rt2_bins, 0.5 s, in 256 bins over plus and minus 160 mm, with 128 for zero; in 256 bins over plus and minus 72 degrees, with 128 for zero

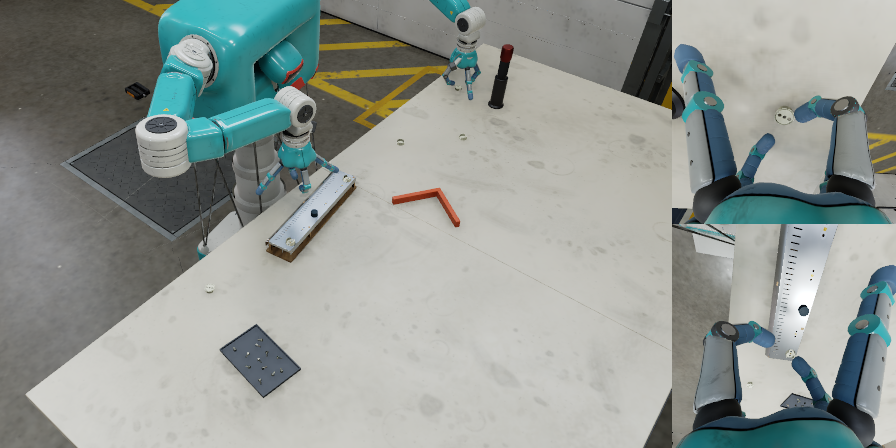R 340 -282 139, 0 0 -100, 81 -59 0, 30, tips 0 -22 111, 95 0 110, 0 22 111, -96 0 108. L 453 504 18, -1 0 -100, -75 -67 0, 34, tips 0 23 111, 93 0 112, 0 -24 111, -95 0 110. Base. Camera 953 -1205 1091, -35 63 -70, 87 49 0

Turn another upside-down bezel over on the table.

0 128 128 128 128 128 128 196 128 128 128 128 128 128 128 128 128 128 128 128 128 128 111 128 128 128 187 128 128 128 127 128 129 128 128 128 128 128 128 128 128 128
